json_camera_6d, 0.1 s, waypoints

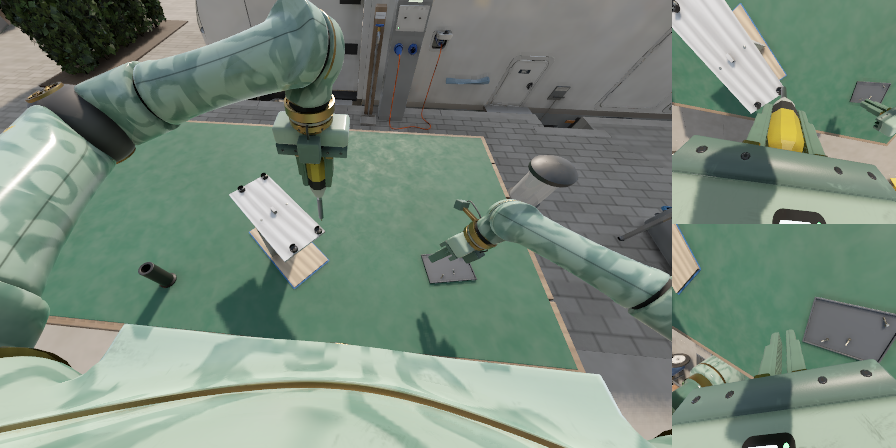R 273 90 614, -38 47 80, 83 -22 52, 8. L -36 -87 432, 0 54 84, 100 7 -5, 33. Base. Head 5 57. Camera 677, 0 -55 -84
{"right": {"position": [0.273, 0.090, 0.614], "rotation": [-0.422, -0.854, 0.305, 0.825, -0.222, 0.520], "gripper": 0.008}, "left": {"position": [-0.036, -0.087, 0.432], "rotation": [0.088, -0.837, 0.541, 0.996, 0.072, -0.050], "gripper": 0.033}, "base": [0.000, 0.000, 0.000], "head": [0.094, 0.991]}

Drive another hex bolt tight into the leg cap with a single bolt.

{"right": {"position": [0.332, 0.105, 0.642], "rotation": [-0.196, -0.845, 0.497, 0.971, -0.096, 0.219], "gripper": 0.009}, "left": {"position": [-0.036, -0.088, 0.431], "rotation": [0.087, -0.839, 0.537, 0.996, 0.067, -0.055], "gripper": 0.000}, "base": [0.000, 0.000, 0.000], "head": [0.100, 0.991]}
